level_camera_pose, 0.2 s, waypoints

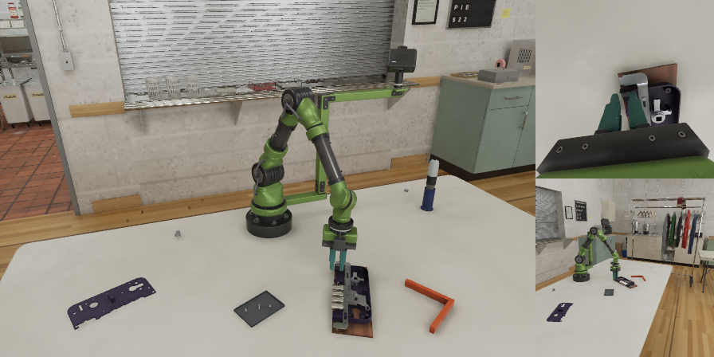R 190 691 925, -3 100 1, 98 3 -18, 17. Camera 725, -1 40 91, 100 2 0
R547673481497600501598503482017

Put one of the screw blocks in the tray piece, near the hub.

R547670481497600501598503482017
